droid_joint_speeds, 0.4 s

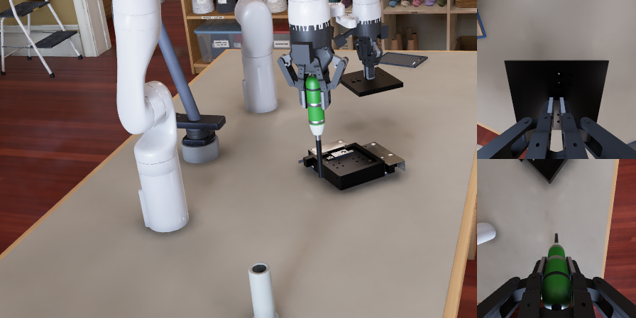R joints -22 10 -25 93 4 78 82, 430 -340 326, 0 0 -100, 100 -8 0, 31. L joints -36 29 -55 120 33 47 102, 393 299 138, 0 0 -100, -62 79 0, 8. Camera 810 -1582 851, -36 82 -44, 93 35 -12

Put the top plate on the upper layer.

[0.00, 0.00, 0.00, 0.00, 0.00, 0.00, 0.00, 1.00, 0.61, 0.17, -0.16, -0.21, 0.14, 0.21, 0.15, 1.00]
